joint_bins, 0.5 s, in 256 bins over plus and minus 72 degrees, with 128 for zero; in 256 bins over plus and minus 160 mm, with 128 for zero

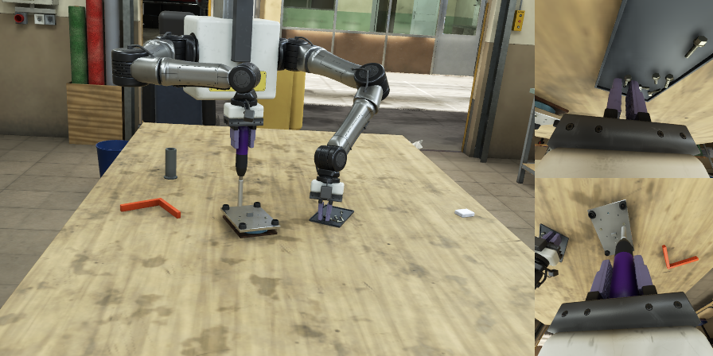R joints 89 34 -89 91 -91 91 -121, 573 -160 255, 0 1 -100, -4 -100 -1, 32. L joints 85 21 -125 81 -98 42 -146, 579 109 19, 18 -12 -98, 55 84 0, 11. Torso joints 334. Base. Camera 1943 -690 633, -87 39 -31, 39 92 6

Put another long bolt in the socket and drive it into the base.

128 128 128 128 128 128 128 0 128 128 128 128 127 128 129 3 128 128 128 128
